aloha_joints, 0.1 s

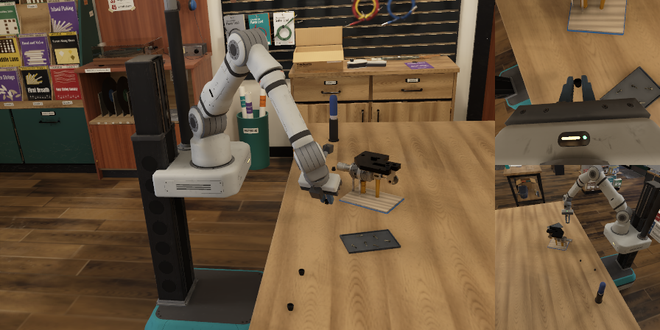R joints 46 41 100 35 63 40, 482 -279 94, 18 55 -82, 94 -33 -2, 15. Torso joints 455. Base. Camera 529 -1617 758, -19 91 -38, 98 18 -7
[0.807, 0.721, 1.739, 0.604, 1.095, 0.706, 0.13, 0.455, 0.000, 0.000, 0.000]

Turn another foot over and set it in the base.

[0.777, 0.768, 1.688, 0.791, 1.294, 0.673, 0.00, 0.455, 0.000, 0.000, 0.000]
